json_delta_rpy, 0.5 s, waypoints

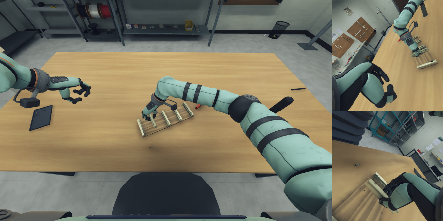R 442 79 64, 2 -2 -100, -41 91 -3, 8, tips 13 27 104, 18 49 105, 3 48 106. L 420 310 249, 0 0 -100, -82 57 0, 3, tips 15 -28 90, 16 -51 91, 5 -37 62. Base. Head 0 48. Camera 143 2 582, 56 0 -83, 0 -100 0

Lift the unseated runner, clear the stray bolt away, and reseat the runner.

{"right": {"position": {"x": 0.1, "y": 0.0, "z": 0.0}, "grip": 0.00, "thumb": {"thumb_x": 1.5, "thumb_y": 10.0, "thumb_z": -3.0}, "index": {"index_x": -0.3, "index_y": -7.0, "index_z": -3.2}, "middle": {"middle_x": 1.0, "middle_y": -3.0, "middle_z": -2.0}}, "left": {"position": {"x": 0.1, "y": 0.0, "z": 0.0}, "thumb": {"thumb_x": 0.1, "thumb_y": 0.0, "thumb_z": 0.0}, "index": {"index_x": 0.0, "index_y": 0.0, "index_z": -0.1}, "middle": {"middle_x": 0.0, "middle_y": -0.4, "middle_z": -0.6}}, "base": {"forward": 0.0, "left": -0.1, "turn_left": 0.0}}
